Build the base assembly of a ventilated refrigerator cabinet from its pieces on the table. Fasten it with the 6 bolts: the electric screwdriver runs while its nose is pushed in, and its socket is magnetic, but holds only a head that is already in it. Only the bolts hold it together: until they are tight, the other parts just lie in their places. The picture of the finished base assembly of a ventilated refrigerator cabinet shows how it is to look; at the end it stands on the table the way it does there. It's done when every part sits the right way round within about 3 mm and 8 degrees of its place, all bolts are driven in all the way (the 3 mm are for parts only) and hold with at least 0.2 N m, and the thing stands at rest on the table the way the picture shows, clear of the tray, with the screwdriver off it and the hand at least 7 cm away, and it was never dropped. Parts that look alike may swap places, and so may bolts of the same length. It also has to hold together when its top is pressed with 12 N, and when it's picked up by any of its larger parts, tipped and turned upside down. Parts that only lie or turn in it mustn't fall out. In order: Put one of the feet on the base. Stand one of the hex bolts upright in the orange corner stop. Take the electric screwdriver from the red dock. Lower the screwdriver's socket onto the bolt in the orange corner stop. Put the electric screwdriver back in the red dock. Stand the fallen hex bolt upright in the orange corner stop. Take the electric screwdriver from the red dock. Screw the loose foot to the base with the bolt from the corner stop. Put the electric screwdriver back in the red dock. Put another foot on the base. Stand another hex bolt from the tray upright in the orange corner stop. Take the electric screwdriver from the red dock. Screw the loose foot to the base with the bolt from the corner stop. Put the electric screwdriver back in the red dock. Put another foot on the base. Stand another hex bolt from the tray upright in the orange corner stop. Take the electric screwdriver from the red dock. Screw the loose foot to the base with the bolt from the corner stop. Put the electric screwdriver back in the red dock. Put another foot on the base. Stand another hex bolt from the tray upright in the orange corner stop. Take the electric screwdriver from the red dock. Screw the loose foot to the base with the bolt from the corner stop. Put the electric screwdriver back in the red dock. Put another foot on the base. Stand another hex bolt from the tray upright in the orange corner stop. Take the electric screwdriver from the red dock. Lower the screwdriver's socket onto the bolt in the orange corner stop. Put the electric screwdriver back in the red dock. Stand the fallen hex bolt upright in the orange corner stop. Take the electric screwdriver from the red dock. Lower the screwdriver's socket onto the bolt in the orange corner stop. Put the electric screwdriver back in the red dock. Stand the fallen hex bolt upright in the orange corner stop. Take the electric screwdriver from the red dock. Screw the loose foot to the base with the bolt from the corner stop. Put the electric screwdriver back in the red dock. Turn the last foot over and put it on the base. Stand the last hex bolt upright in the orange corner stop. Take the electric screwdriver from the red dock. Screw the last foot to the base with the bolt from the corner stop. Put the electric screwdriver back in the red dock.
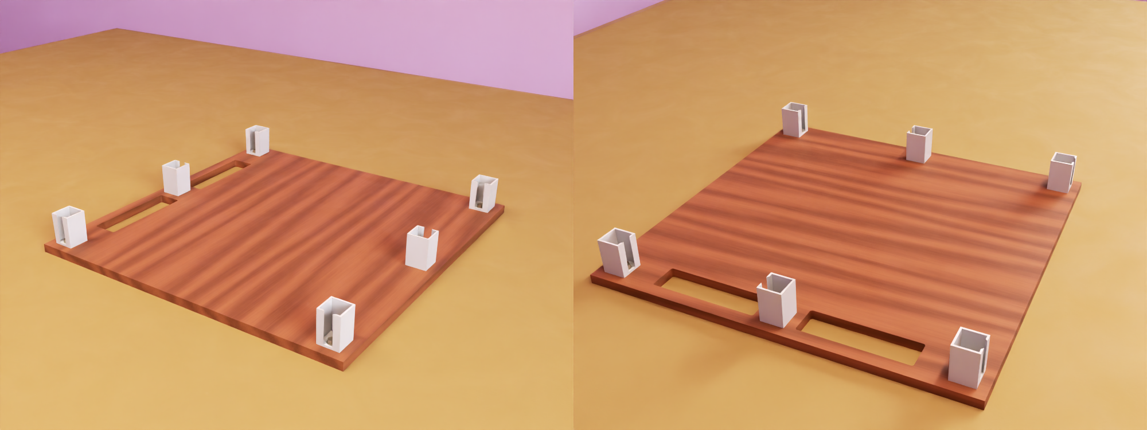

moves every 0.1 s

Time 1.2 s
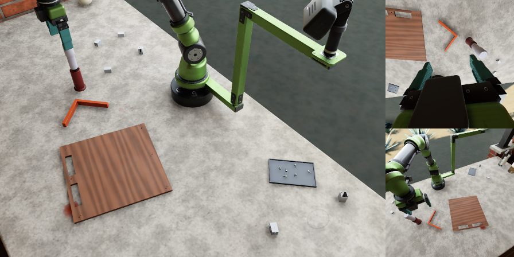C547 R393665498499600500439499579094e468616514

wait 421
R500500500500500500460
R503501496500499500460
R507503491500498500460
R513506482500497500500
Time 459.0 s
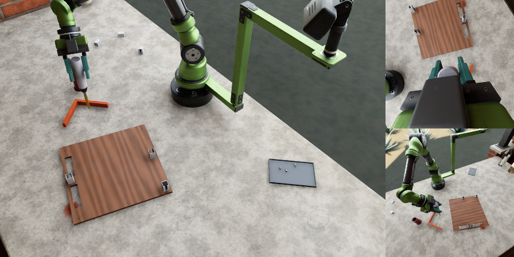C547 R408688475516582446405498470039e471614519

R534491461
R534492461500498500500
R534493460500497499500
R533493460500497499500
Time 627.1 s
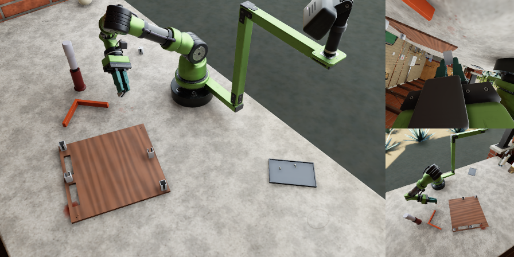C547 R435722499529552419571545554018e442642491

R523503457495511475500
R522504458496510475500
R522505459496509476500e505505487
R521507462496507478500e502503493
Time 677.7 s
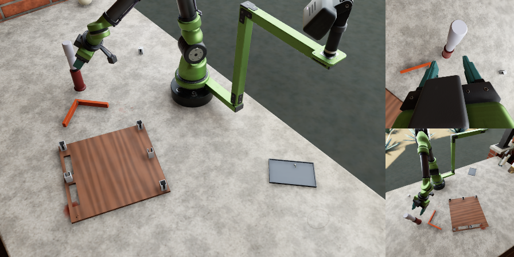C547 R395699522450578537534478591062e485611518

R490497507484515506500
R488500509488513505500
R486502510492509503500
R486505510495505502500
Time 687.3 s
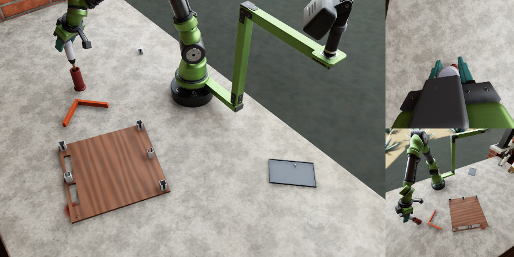C547 R378692534451582530553501585039e476613519

R500466497499501500500
R503470491498503498500
R505477483498506497500
R506488475498509498500
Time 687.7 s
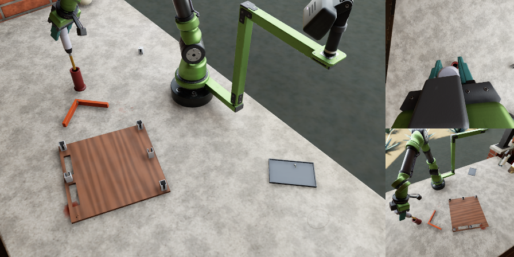C547 R379679530455584531557501582039e480612519

R506502469500512499500
R507516466501515499500
R506525467502514501500
R504531472503512502500
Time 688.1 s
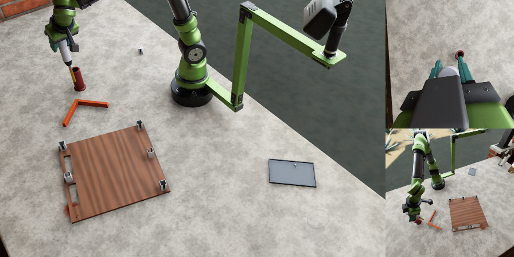C547 R382684516462584540572500569039e475614514

R503531480502509502500
R502526487501506501500e485506493
R502519493
R501512498500501500500
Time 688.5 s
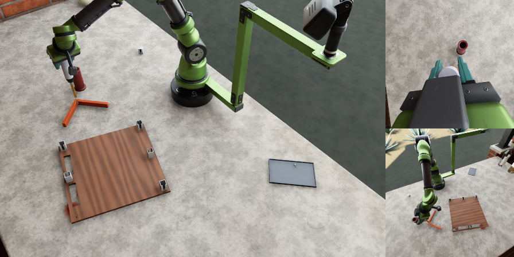C547 R383696510465582545579500561039e468616510

R500505499
R500501500
hold
hold
hold
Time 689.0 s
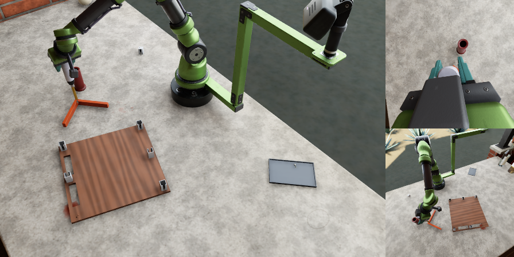C547 R383698510465582545579500561039e467617510

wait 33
R500500500
R500501500
R500503500
R500504499
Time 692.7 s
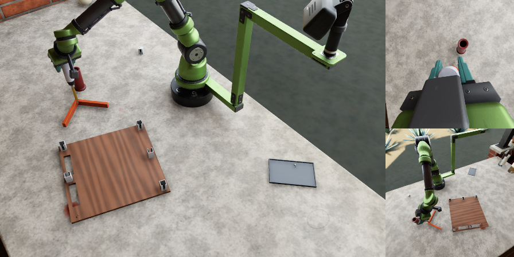C547 R383699510465582545579500561039e467617510

R500505499
R500504500
R500503500
hold
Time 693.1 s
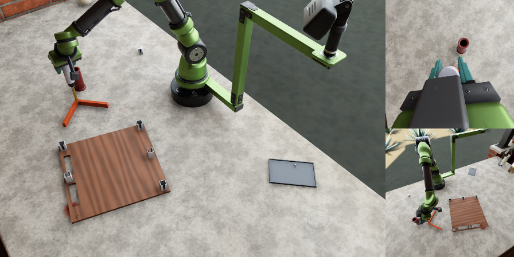C547 R382700509465582545579500561039e466617510

R501502500
R500505500
R500506500
hold
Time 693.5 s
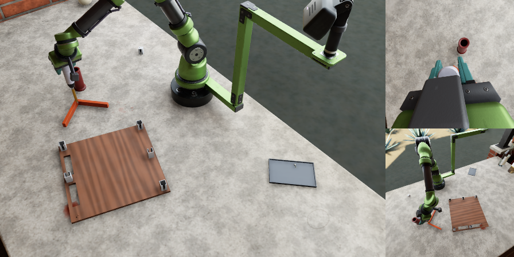C547 R382701509464582545579501562039e466617509

R501505501
hold
R500504500
hold
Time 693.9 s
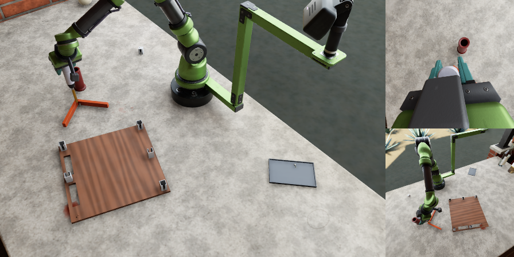C547 R382701509464582545579501562039e466617509

R500501501500499499500
R500500501500497500500
R500500500500494500500
R499500499500491500500
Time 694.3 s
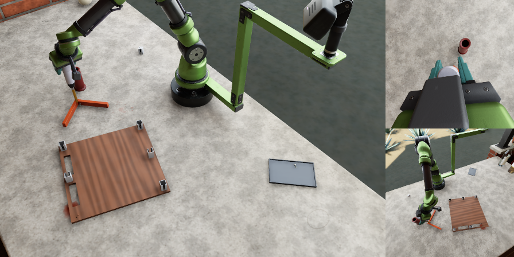C547 R382701509461582542575501567039e467617510

R498500499500489500500
R498500499500489500500
R498500498500489500500
R498499497500489500500
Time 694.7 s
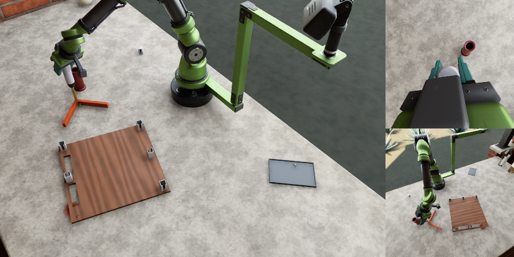C547 R381701509455582535562501578039e470616512

R499499498500491500500
hold
hold
R500499500500500500500
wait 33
R500498500
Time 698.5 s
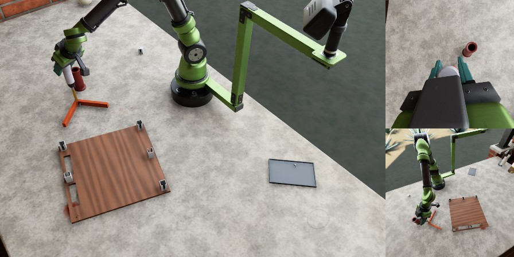C547 R381701508453582533558501582039e471615513

R500496499
R501491499
R503487498
R509483494500501500500
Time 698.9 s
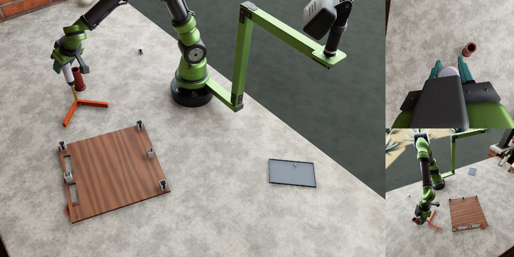C547 R381698508453582533558501582039e473614513

R516481490500502500500
R525482484499503499500
R533483479499505499500
R540485476500506499500
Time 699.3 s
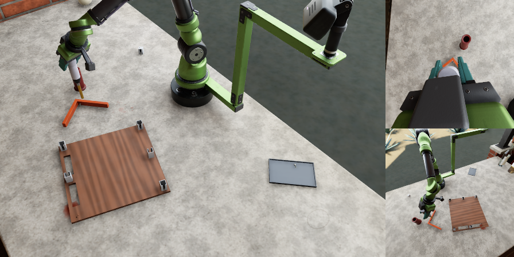C547 R392690501455582534561501579039e481612514

R544486476500506499500
R545488475500506499500
R545491475500506499500
R546494477501507500500
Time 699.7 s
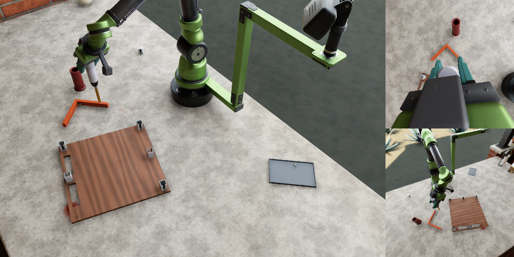C547 R411685491459583538568500573039e490610516

R547496478501507500500
R548499478501507500500
R548502480501507500500
R544505483501506501500
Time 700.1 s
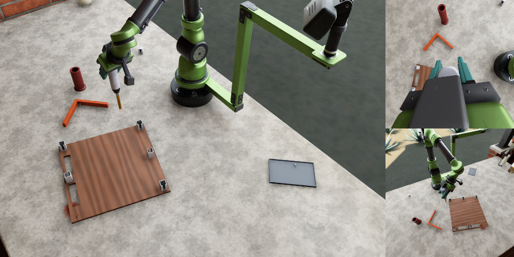C547 R432685482462582543575500566039e495610517

R539508485501505501500
R530511489501504501500
R520512493500503500500
R510511496
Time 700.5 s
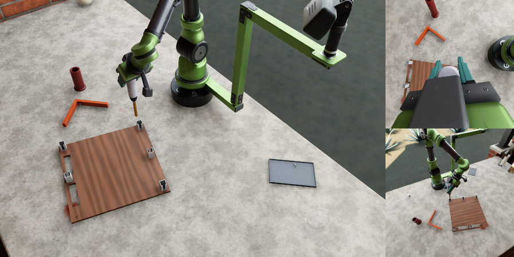C547 R445689477464581546579501561039e494610515

R503508498
R500504499
R500501500
hold
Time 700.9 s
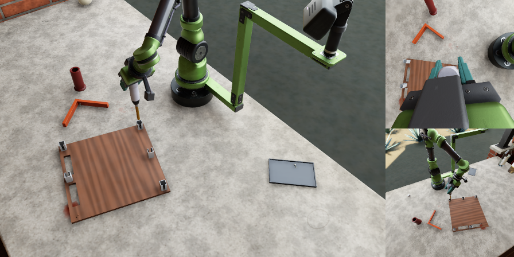C547 R446691477464581546579500561039e493610514

hold
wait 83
R499499500
R496497501
R490494503500501500500
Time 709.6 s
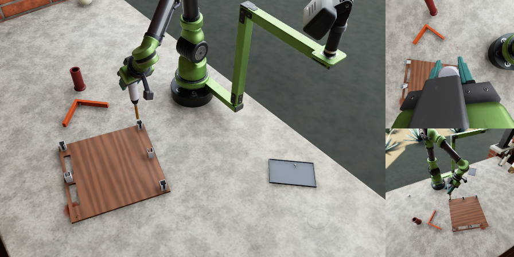C547 R445691477464581546579500561039e493610514

R480492507500502500500
R470492511500503500500
R461493515500503500500
R455494518500503500500
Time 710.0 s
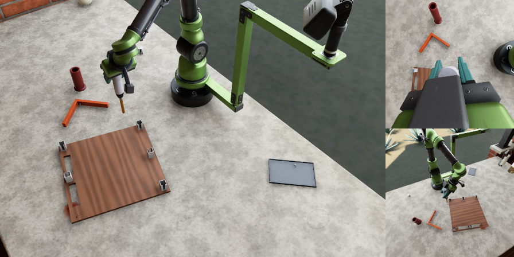C547 R430688482467581548582500557039e491611514

R453495521500504500500
R453498522500504500500
R453501522500503500500
R453503523500503501500
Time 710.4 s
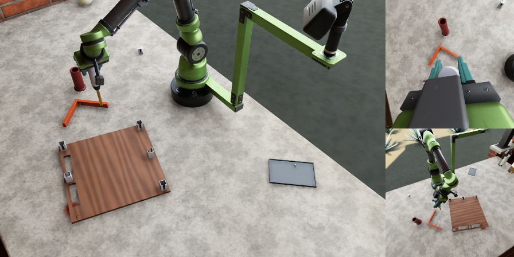C547 R409688492470581550585500553039e483612511

R454506525500504501500
R456509525500503500500
R459511523500503500500e471510499
R466513520500503501500
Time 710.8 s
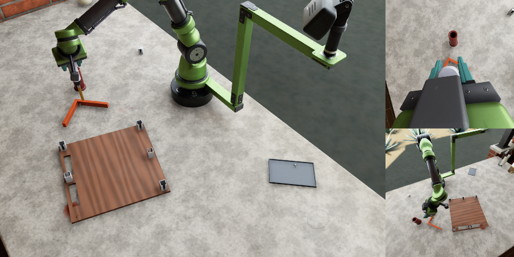C547 R391692503473581551588500548039e470616509

R475514515
R484513509
R493510504500501500500
R498506500
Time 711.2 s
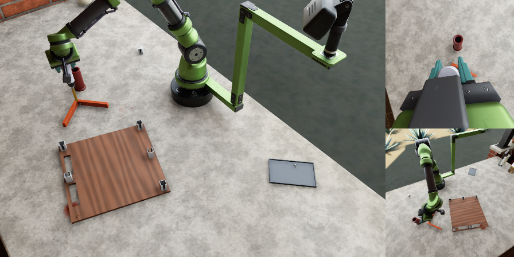C547 R385697506473581552589500546039e463619509

R500502499
hold
hold
R500500499
hold
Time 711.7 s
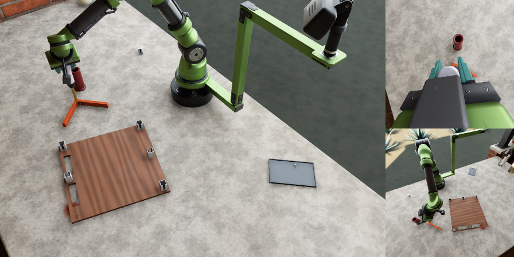C547 R385698506473581552589500546039e463619508

hold
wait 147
R500501500
R500503500
R500505500
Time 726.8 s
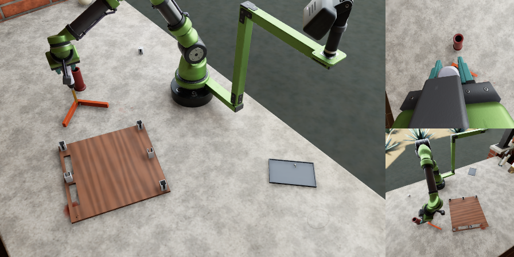C547 R385699506473581552589500546039e463619508

R500506500
R500507501
R499507501
R499506500
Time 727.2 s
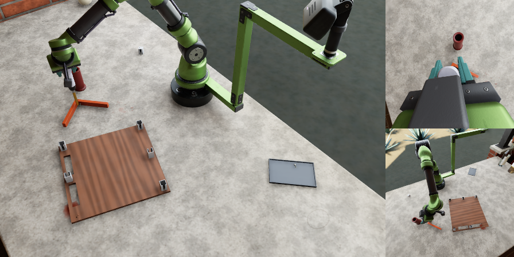C547 R384702506473581552589500546039e461620508

R499504500
R499504501
R499503501
R500502501
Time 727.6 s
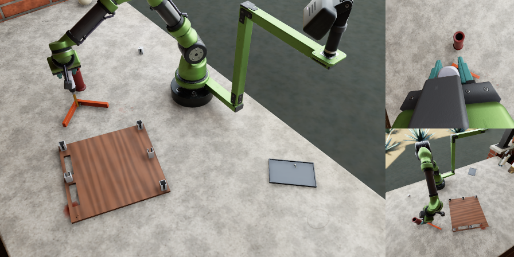C547 R384704507473581552589500546039e460620508

R500501501
R500500502
hold
R500499502
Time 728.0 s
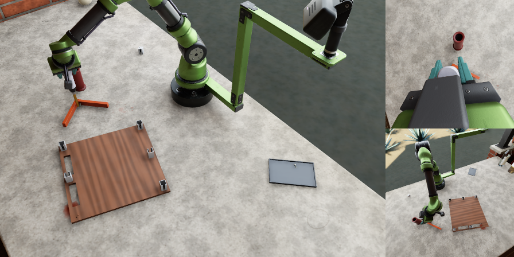C547 R384704507473581552589500546039e460620508

hold
R500500502
hold
R500499501
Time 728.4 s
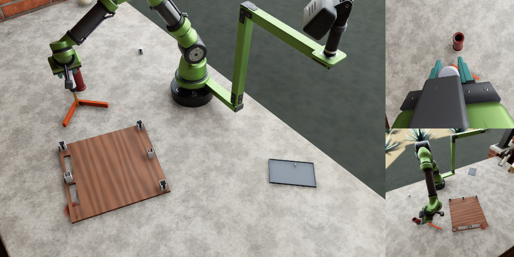C547 R384705508473581552589500546039e460620508

hold
R500499501
hold
R500499500
R500499500500500501500
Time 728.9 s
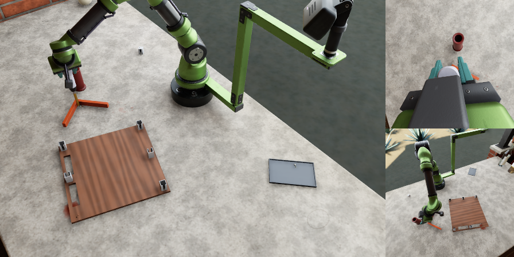C547 R384704509473581552589500546039e461620508

hold
hold
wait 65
R500499499
R501499499
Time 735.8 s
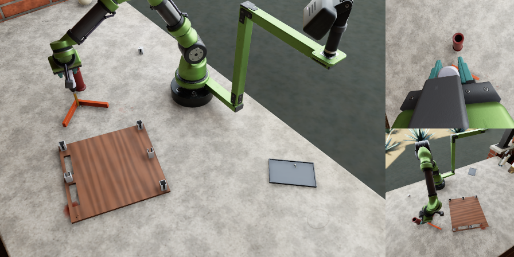C547 R384704508473581552589500546039e461620508

R502500500
R502501500
R503501500
R503500499
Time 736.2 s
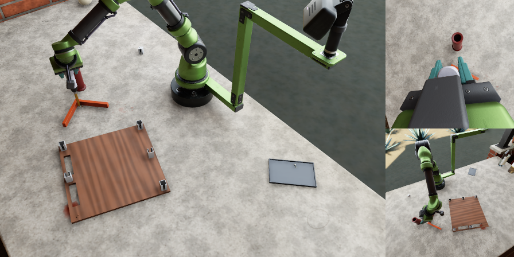C547 R385705509473581552589501546039e461620508

R503500499
R504500499
R504499499
R504499498
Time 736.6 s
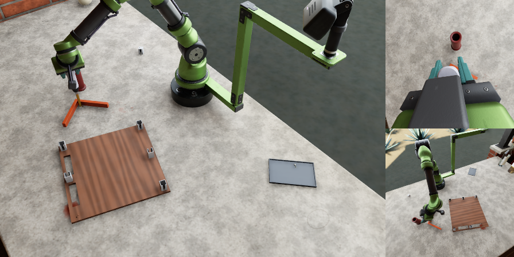C547 R387705508472581552589501546039e462619508

R504500498
R505500498
R506500498
R507500498
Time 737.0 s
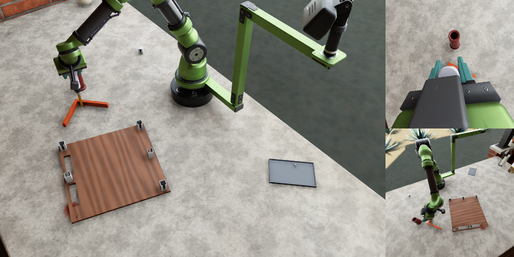C547 R389705507472581552589501546039e464619508

R506500498
R506500498
R506500497
R507500497
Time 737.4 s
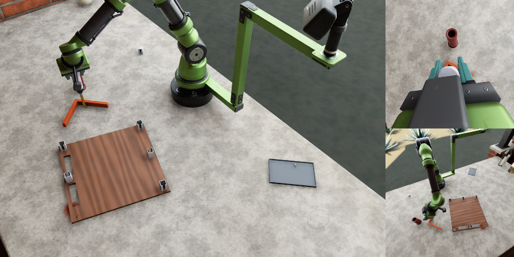C547 R391705506472581552589501546039e465618508

R507500497
R506500497
R506500497
R506500498
